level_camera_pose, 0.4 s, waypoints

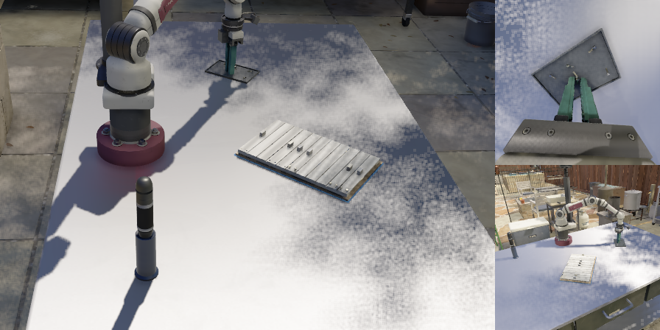R 5 910 1887, 0 100 0, 47 0 -88, 11. Camera 925, 4 56 83, 100 -7 0
R501728722500600500547500412011

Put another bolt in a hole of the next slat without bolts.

R501728722500600500547500412000
